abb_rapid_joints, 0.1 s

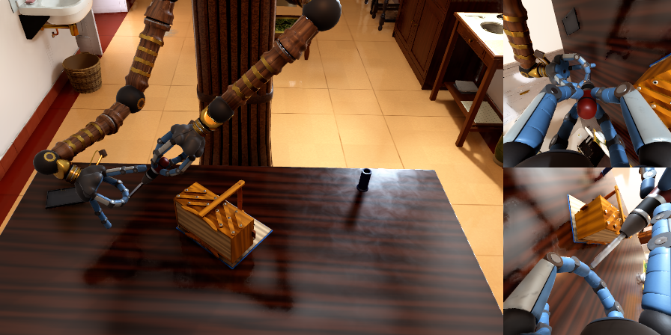R joints 36 32 -9 63 61 -112 -23, 690 -355 922, 5 84 -54, 98 7 19, 0, tips 0 -7 162, 140 1 163, -1 7 162, -138 0 164. L joints 7 104 -134 101 -18 -9 152, 654 -231 1050, 20 -73 -66, -62 43 -66, 28, tips 0 23 177, 22 0 177, 0 -24 178, -24 0 178. Torso joints 469. Base. Camera 1720 48 1982, -75 2 -66, 1 100 2
T_ROB_R: MoveAbsJ [35.7,32.0,-9.0,62.8,60.7,-112.4,-23.3], vmax, fine, tool0;
T_ROB_R: g_MoveTo 0.0;
T_ROB_R: Set_thumb [0.0,-7.4,162.2];
T_ROB_R: Set_index [140.0,0.5,162.8];
T_ROB_R: Set_middle [-1.0,7.1,162.2];
T_ROB_R: Set_ring [-138.3,-0.3,163.8];
T_ROB_L: MoveAbsJ [7.0,104.1,-134.3,101.0,-18.0,-8.7,152.4], vmax, fine, tool0;
T_ROB_L: g_MoveTo 27.8;
T_ROB_L: Set_thumb [0.0,23.1,177.3];
T_ROB_L: Set_index [22.4,-0.5,177.3];
T_ROB_L: Set_middle [0.5,-24.4,178.2];
T_ROB_L: Set_ring [-23.8,-0.3,177.7];
Set_torso [469.2];
Set_base [0.0,0.0,0.0];

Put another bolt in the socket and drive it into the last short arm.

T_ROB_R: MoveAbsJ [35.7,31.9,-9.0,62.9,60.8,-112.5,-23.2], vmax, fine, tool0;
T_ROB_R: Set_thumb [0.0,-4.3,159.9];
T_ROB_R: Set_index [139.8,0.0,163.2];
T_ROB_R: Set_middle [-0.5,3.1,159.2];
T_ROB_R: Set_ring [-137.9,-0.3,164.2];
T_ROB_L: MoveAbsJ [7.4,103.6,-133.9,100.9,-19.7,-8.7,150.7], vmax, fine, tool0;
T_ROB_L: g_MoveTo 12.6;
T_ROB_L: Set_thumb [4.0,-4.9,158.5];
T_ROB_L: Set_index [-15.5,-0.3,150.4];
T_ROB_L: Set_middle [-0.4,18.7,146.2];
T_ROB_L: Set_ring [12.2,-1.3,151.9];
Set_base [0.1,0.1,0.0];
